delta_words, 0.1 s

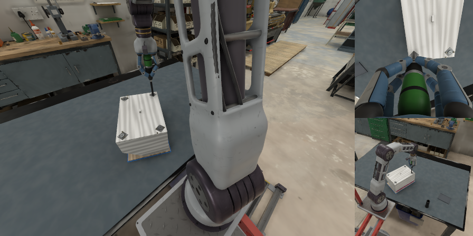R -135 269 570, -2 100 -1, -98 -2 -19, 4, tips 19 -10 145, 18 10 145, -18 12 145, -18 -12 145. Base. Camera 570, 0 72 70, 100 0 0

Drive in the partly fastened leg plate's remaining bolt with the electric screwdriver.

R down 4 tipaway 0 close 4t497526484i505464475m505462474r505538474 B500500500
